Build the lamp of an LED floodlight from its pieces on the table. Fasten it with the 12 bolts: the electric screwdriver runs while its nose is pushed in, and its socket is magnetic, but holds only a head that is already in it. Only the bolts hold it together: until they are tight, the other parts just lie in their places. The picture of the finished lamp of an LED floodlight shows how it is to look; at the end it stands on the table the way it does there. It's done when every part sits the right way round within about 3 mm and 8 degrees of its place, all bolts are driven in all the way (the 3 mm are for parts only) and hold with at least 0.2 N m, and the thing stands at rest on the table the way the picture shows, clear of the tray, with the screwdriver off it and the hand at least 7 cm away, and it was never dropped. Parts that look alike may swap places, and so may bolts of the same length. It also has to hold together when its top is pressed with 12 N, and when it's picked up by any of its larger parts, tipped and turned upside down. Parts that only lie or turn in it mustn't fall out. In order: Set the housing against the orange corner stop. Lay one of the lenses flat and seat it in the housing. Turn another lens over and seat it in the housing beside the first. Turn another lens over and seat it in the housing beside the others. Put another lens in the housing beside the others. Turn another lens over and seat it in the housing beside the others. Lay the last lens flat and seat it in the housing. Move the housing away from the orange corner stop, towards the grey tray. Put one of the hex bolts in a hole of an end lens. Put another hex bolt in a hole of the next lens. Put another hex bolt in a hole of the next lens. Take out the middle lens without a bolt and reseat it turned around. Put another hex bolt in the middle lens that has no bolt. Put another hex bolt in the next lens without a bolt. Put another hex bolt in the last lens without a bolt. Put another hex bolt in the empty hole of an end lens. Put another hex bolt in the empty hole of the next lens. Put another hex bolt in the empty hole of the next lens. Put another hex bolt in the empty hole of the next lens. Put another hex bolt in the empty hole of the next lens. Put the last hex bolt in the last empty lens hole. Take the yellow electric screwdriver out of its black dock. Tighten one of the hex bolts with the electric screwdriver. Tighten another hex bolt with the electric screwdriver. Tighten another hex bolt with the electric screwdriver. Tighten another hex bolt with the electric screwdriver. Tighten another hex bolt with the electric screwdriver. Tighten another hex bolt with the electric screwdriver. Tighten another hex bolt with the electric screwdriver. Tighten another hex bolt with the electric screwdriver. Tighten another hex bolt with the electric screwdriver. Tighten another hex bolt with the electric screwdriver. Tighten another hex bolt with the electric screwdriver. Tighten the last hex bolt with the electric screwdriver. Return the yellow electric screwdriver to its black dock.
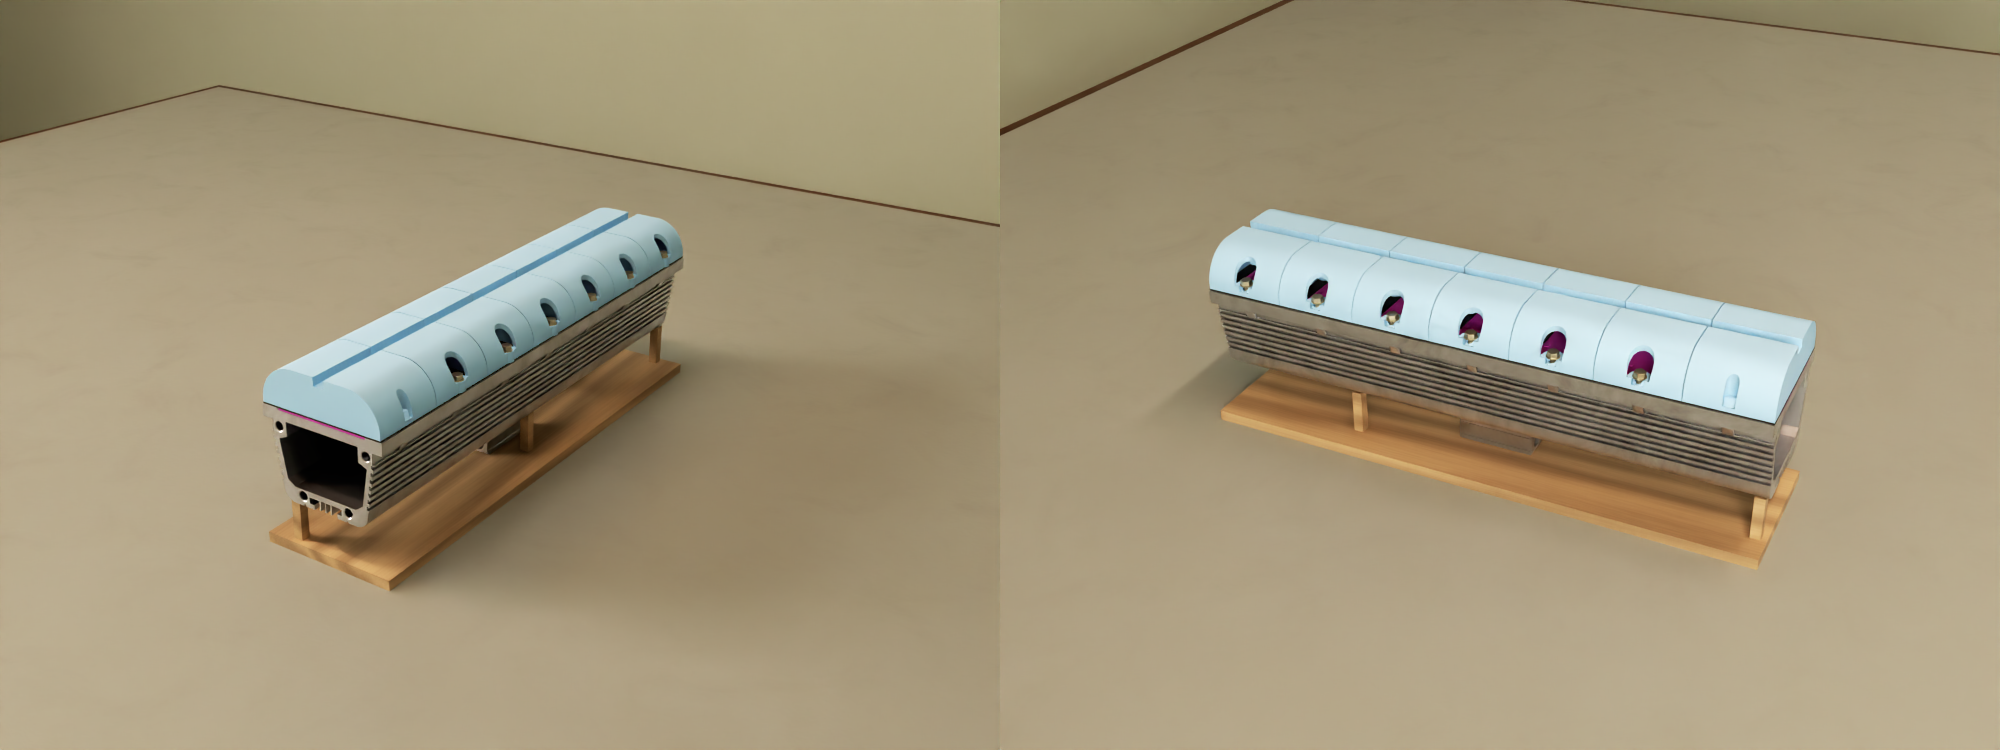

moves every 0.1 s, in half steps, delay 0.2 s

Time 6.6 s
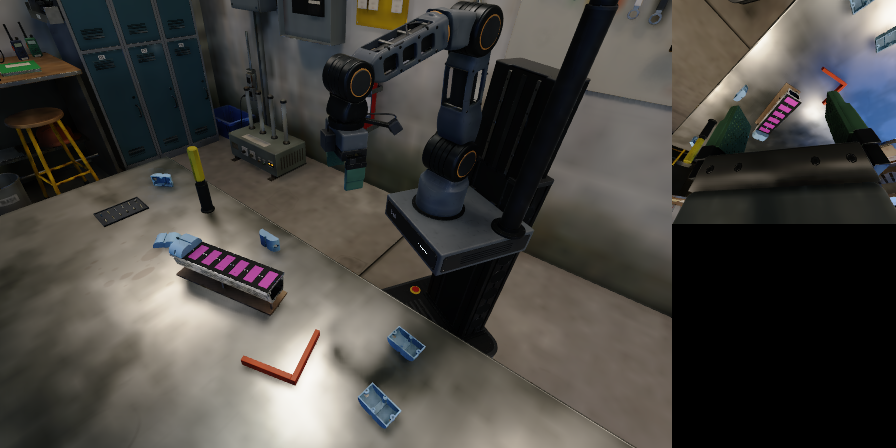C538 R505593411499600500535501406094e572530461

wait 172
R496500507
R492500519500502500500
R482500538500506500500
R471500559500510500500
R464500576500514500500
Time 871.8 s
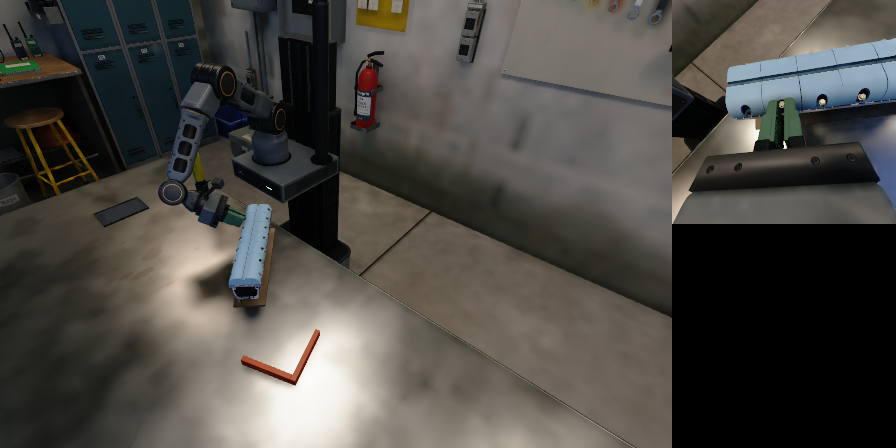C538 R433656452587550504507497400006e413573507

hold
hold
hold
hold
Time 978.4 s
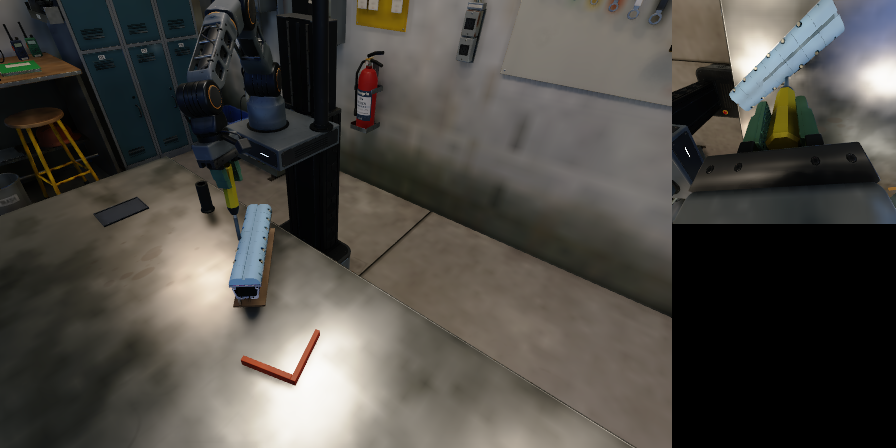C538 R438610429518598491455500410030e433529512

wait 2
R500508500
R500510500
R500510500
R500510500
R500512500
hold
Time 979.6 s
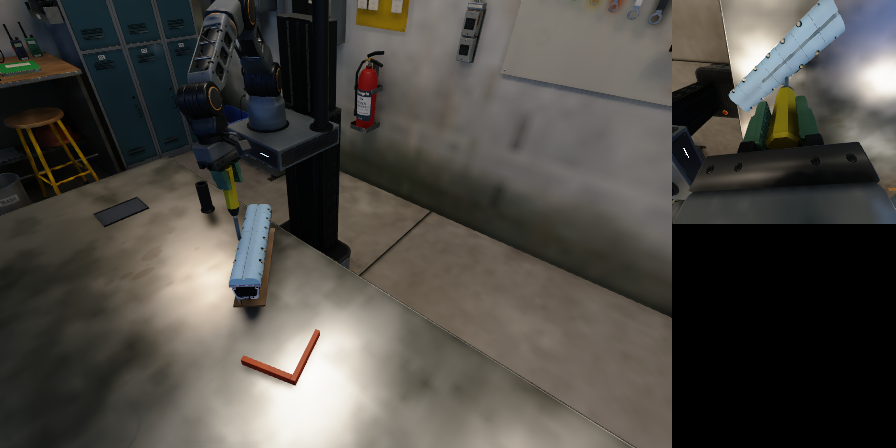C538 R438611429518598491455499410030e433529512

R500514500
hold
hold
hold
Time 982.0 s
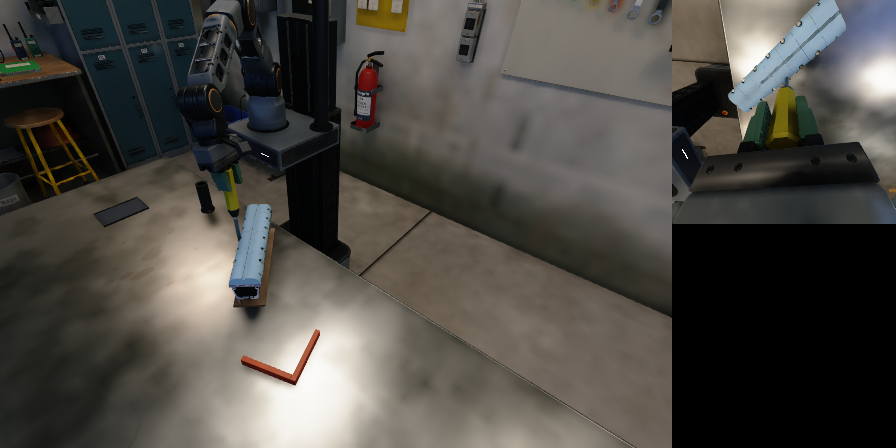C538 R438612429518598491455499410030e433529511

R500514500
hold
hold
hold
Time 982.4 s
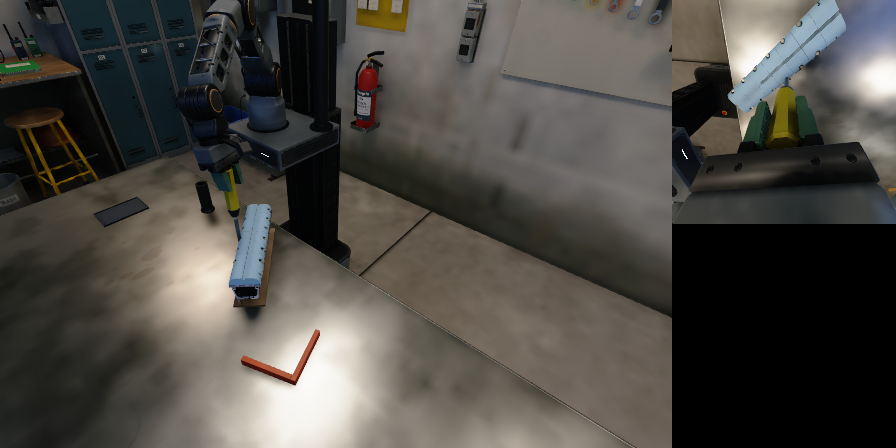C538 R438612429518598491456499410030e433529511

hold
hold
hold
hold
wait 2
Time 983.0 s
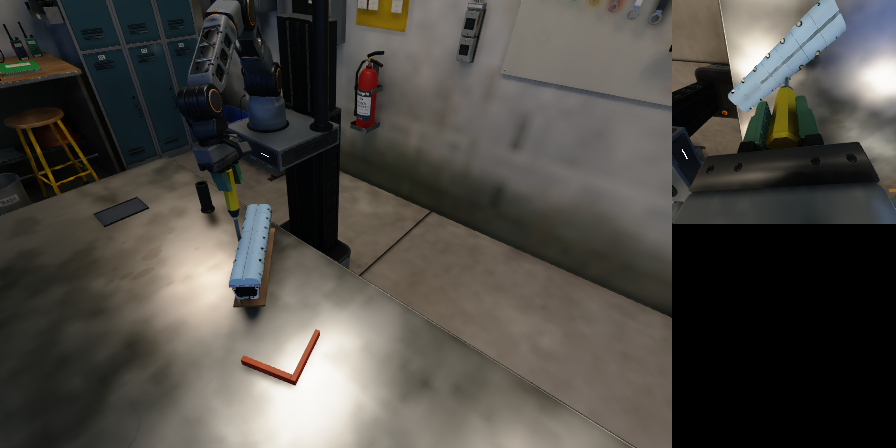C538 R438612429518598491456499410030e433529511

hold
hold
hold
hold
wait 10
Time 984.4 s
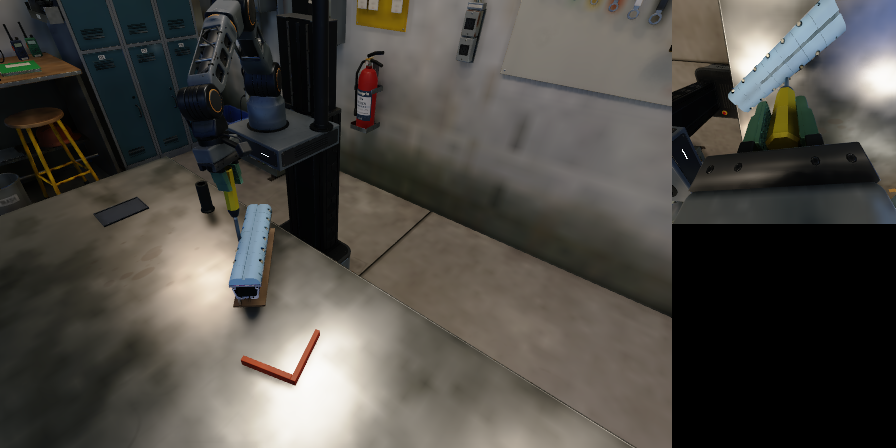C538 R438612429518598491455499410030e433529511

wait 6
R500508500
R500498500
R501484498
R502470497
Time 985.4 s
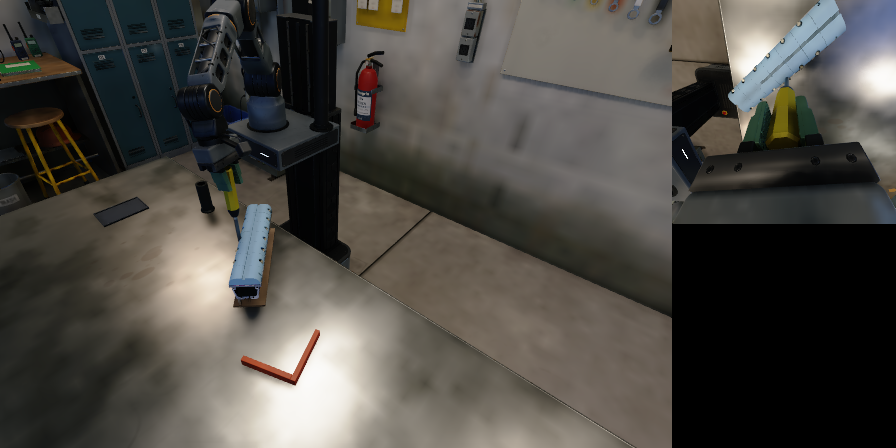C538 R438611429518598491455500410030e433529512

R502464482
R502478458
R502496446
R502504458
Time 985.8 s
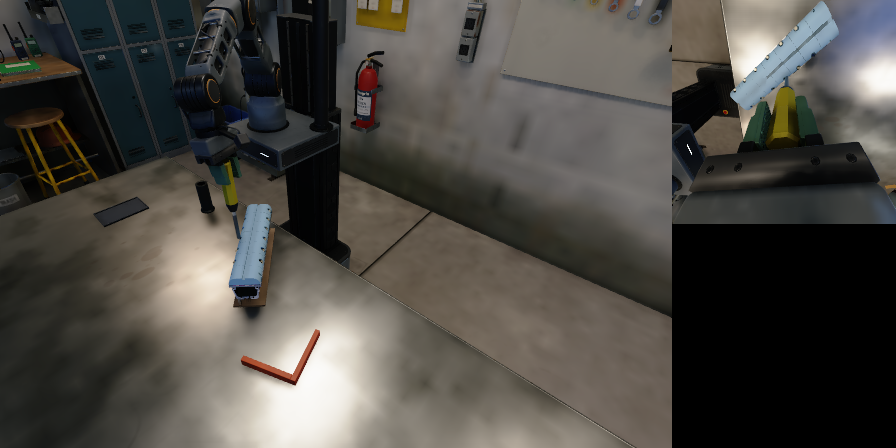C538 R438606425518598491455499410030e434531510

R501502477
hold
hold
R499498502
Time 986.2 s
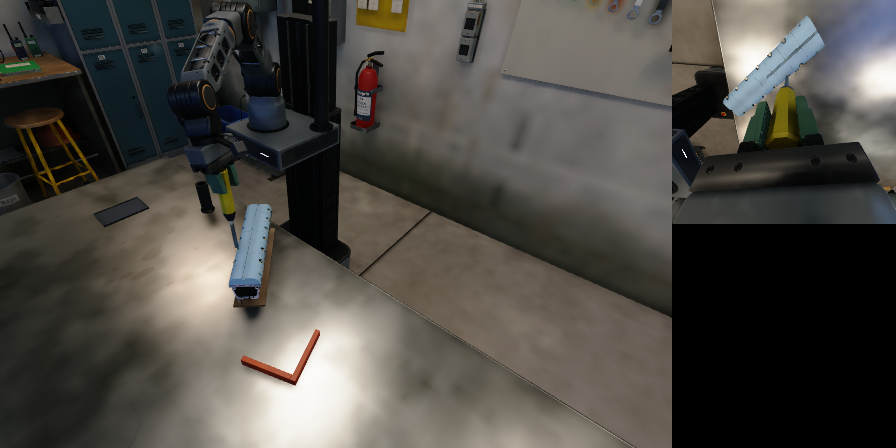C538 R438607418518598491455500410030e434536505

hold
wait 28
R500500500
R498506499
R498508499
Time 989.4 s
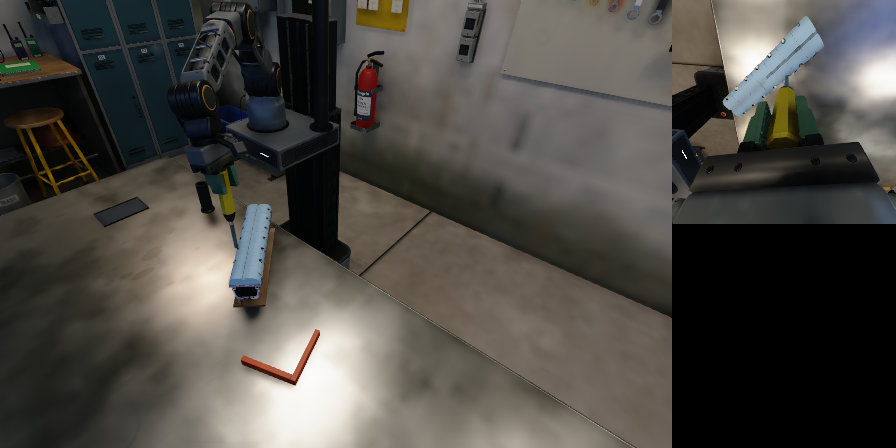C538 R438607418518598491455499411030e434536505

R500508500
R502506501
R500506500
R500506500
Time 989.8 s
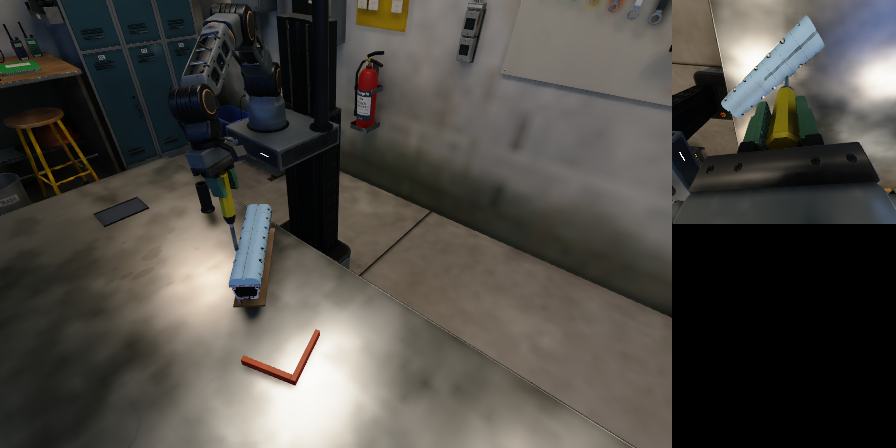C538 R438609418518598491455499411030e434537504

R500510500
R500510500
hold
hold
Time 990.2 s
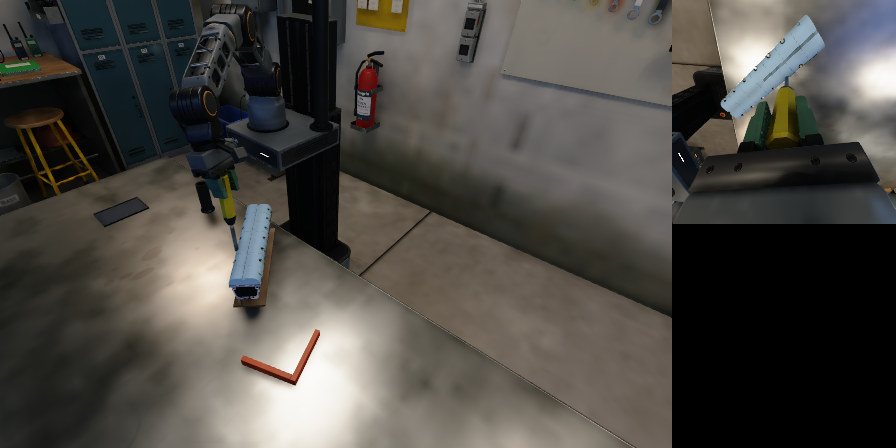C538 R438610418518598491455499411030e433537504

hold
hold
hold
hold
hold
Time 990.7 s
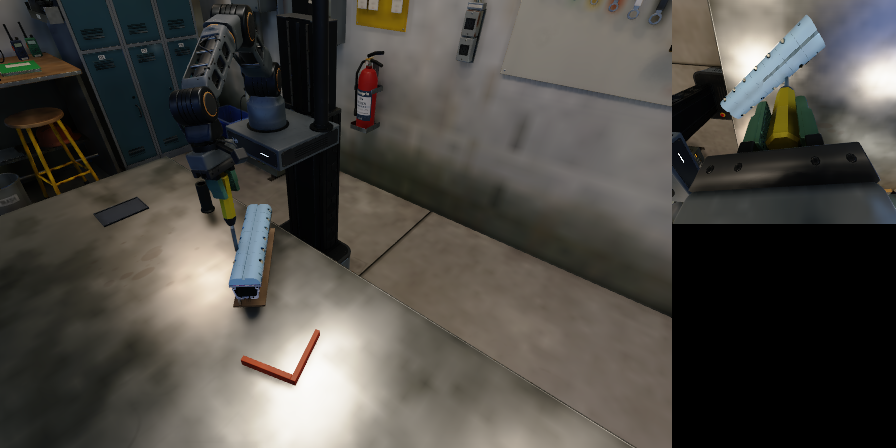C538 R438610418518598491455500411030e433537504

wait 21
R500506500
R500508500
R500510500
R500512500
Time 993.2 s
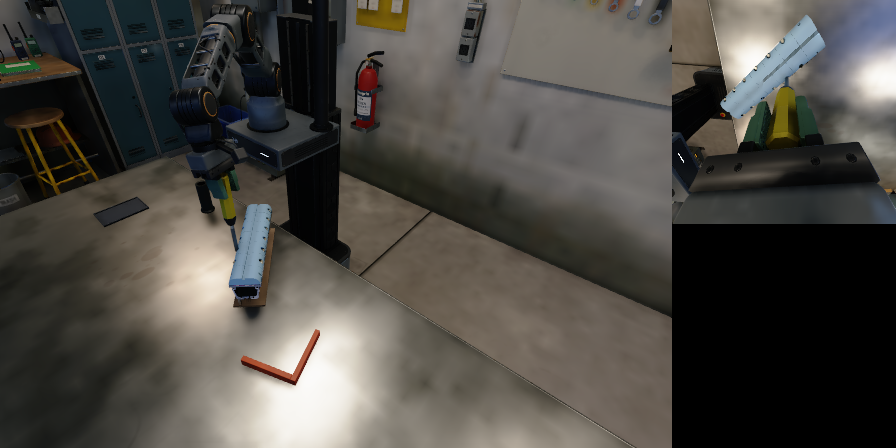C538 R438610418518598491455500411030e433537504

hold
R500512500
hold
R500512500
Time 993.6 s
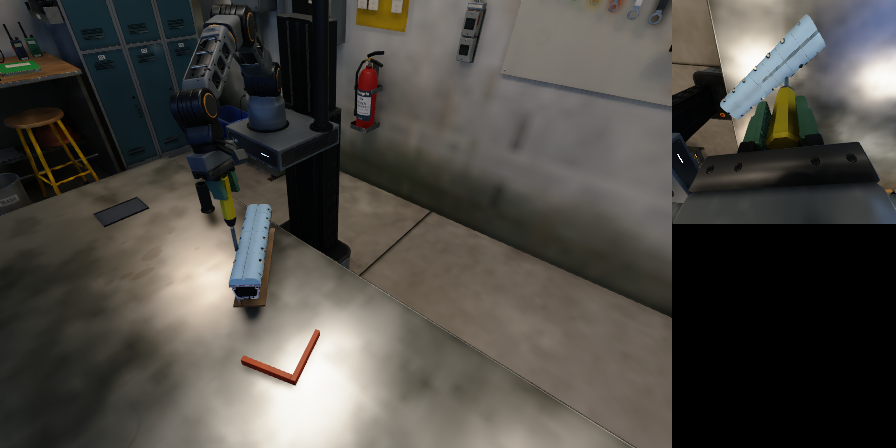C538 R438611418518598491455499411030e433537504

R500512500
R500514500
hold
hold
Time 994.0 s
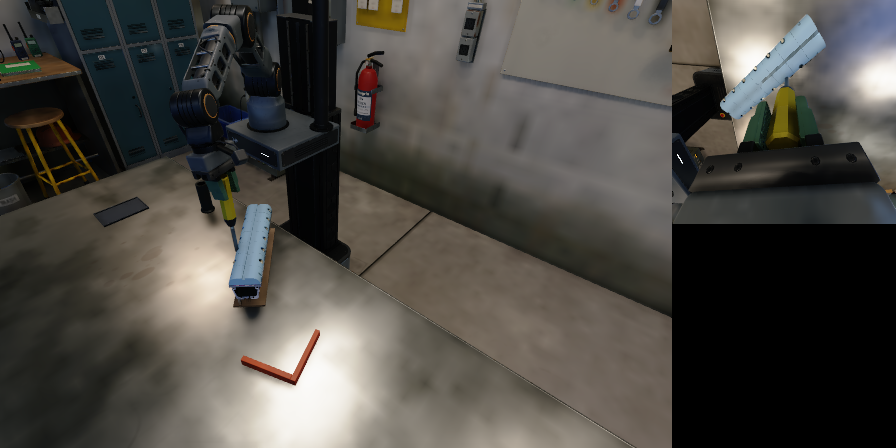C538 R438611418518598491455499411030e433537504

hold
hold
R500514500
hold
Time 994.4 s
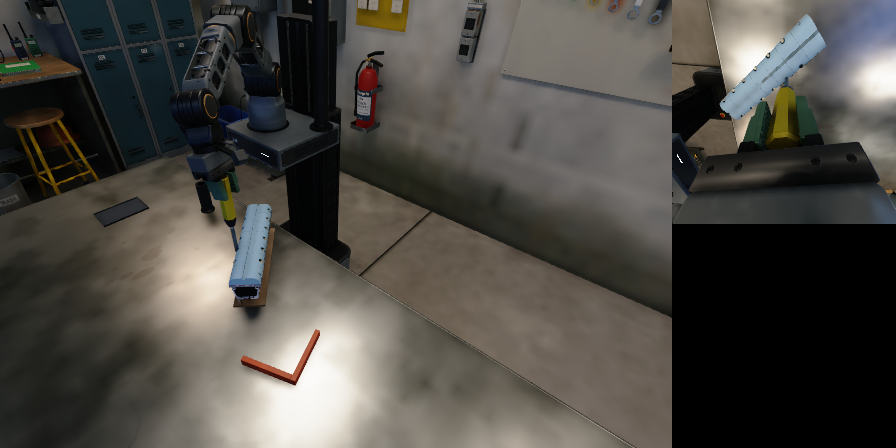C538 R438611418518598491455499411030e433537504

hold
R500514500
hold
hold
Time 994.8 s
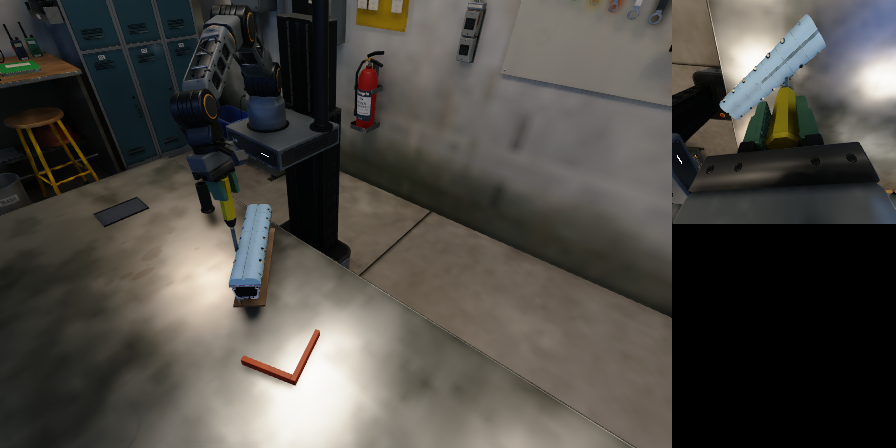C538 R438611418518598491455499411030e433538504

R500514500
hold
R500514500
hold
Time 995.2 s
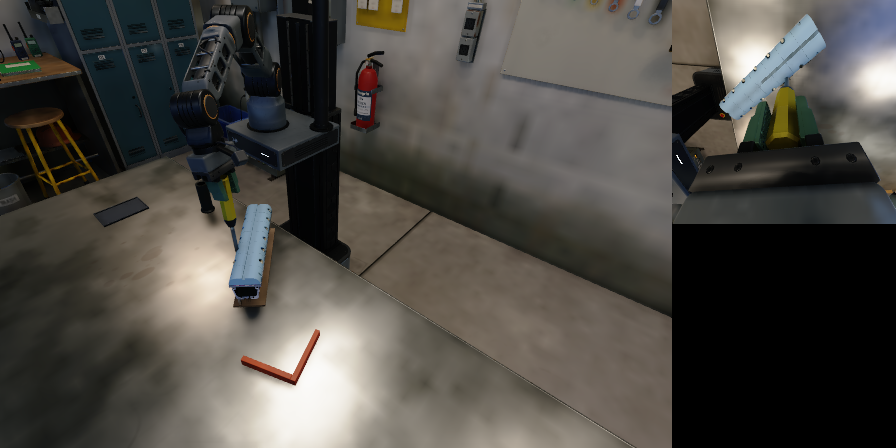C538 R438611418518598490455499411030e433538504

hold
R500514500
hold
R500514500
